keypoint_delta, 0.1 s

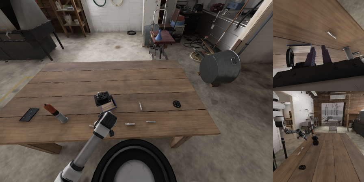R -234 625 297, -44 80 40, -67 -1 -74, 20. Base. Camera 1471, 0 75 67, 100 0 0

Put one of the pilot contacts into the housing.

R515512499463489489475488479 B500500500
